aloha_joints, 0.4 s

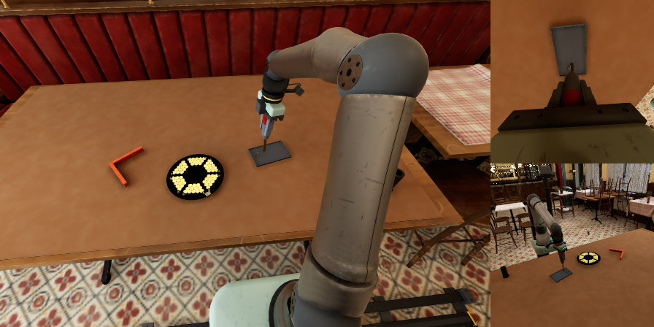R joints 21 31 26 92 -8 61 -97, 580 3 141, -2 10 -99, -97 -23 0, 30. Torso joints 407. Base. Camera 9 141 654, 63 -7 -77, -12 -99 0
[0.358, 0.538, 0.447, 1.599, -0.136, 1.072, -1.699, 0.27, 0.407, 0.000, 0.000, 0.000]

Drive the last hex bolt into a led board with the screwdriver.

[0.307, 0.519, 0.457, 1.628, -0.134, 1.056, -1.636, 0.00, 0.407, 0.000, 0.000, 0.000]
